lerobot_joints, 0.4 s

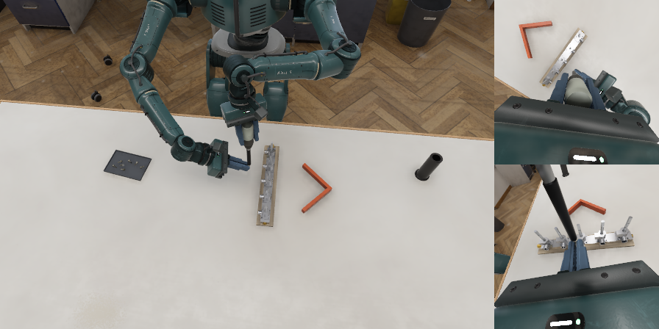R joints 71 15 -89 57 137 -53 97, 541 67 121, -11 85 -52, 99 13 -1, 3. L joints 90 19 -76 83 72 -104 87, 543 82 280, 23 12 -97, 45 -89 0, 32. Torso joints 391. Base. Camera 1078 169 1035, -51 -9 -86, -12 99 -3
{"right_j1.pos": 70.5, "right_j2.pos": 15.5, "right_j3.pos": -89.0, "right_j4.pos": 57.0, "right_j5.pos": 136.7, "right_j6.pos": -52.6, "right_j7.pos": 97.0, "right_grip.pos": 2, "left_j1.pos": 89.7, "left_j2.pos": 18.8, "left_j3.pos": -75.7, "left_j4.pos": 83.1, "left_j5.pos": 72.5, "left_j6.pos": -103.8, "left_j7.pos": 86.9, "left_grip.pos": 29, "t1.pos": 390.7, "forward.pos": 0.0, "left.pos": 0.0, "turn_left.pos": 0.0}

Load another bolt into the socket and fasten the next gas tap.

{"right_j1.pos": 70.9, "right_j2.pos": 16.0, "right_j3.pos": -89.1, "right_j4.pos": 57.9, "right_j5.pos": 136.9, "right_j6.pos": -52.4, "right_j7.pos": 97.5, "right_grip.pos": 0, "left_j1.pos": 90.3, "left_j2.pos": 18.9, "left_j3.pos": -76.2, "left_j4.pos": 83.3, "left_j5.pos": 73.0, "left_j6.pos": -103.8, "left_j7.pos": 87.4, "left_grip.pos": 0, "t1.pos": 387.3, "forward.pos": -0.1, "left.pos": 0.0, "turn_left.pos": 0.0}
